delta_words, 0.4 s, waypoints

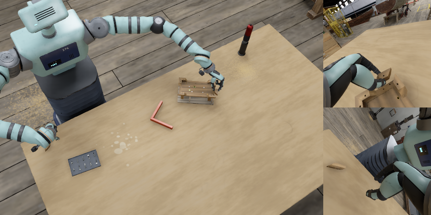R -513 1363 671, 21 97 9, -38 -1 93, 19, tips 13 18 105, 13 61 106, 6 37 62. L 299 1387 957, -4 91 -42, -100 0 9, 5, tips 13 -27 104, 13 -51 106, 6 -38 53. Base. Camera 1492, 0 86 52, 100 0 0

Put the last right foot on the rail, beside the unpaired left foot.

R left 58 down 34 near 3 tipnear 9 ccw 22 tipleft 11t500500500i500500500m500500500 L right 0 close 5t501488497i502512496m500500500 B500500500
